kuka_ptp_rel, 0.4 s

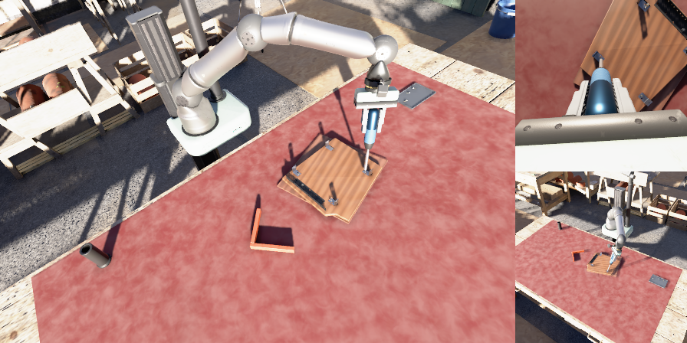R joints -40 48 -7 54 -14 75 78, 627 346 169, 23 -22 -95, -65 -76 2, 32. Torso joints 403. Base. Camera 1001 -239 808, -57 27 -77, 58 80 -15

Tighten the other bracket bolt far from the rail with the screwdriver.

PTP_REL {A1 6.09, A2 1.57, A3 3.57, A4 -5.36, A5 5.77, A6 4.00, A7 -5.55}
GRIP(1.3)
